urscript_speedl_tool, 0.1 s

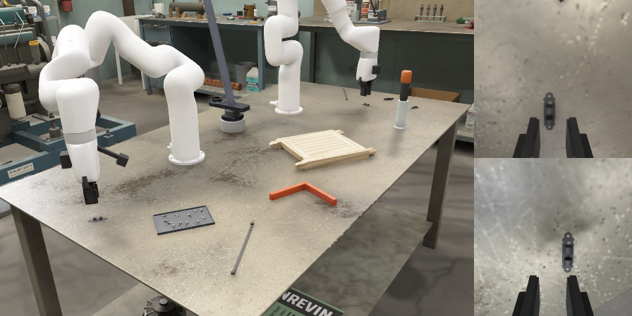R -401 520 1016, 0 100 0, 21 0 -98, 22. L 579 524 1978, 0 100 0, 76 0 66, 22. Camera 596, -1 39 92, 100 3 0

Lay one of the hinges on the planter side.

speedl(in_tool([0.000, 0.000, 0.000, 0.00, 0.00, 0.00]), a=5) # right
rq_move(191) # right
speedl(in_tool([0.000, 0.000, 0.000, 0.00, 0.00, 0.00]), a=5) # left
rq_move(191) # left
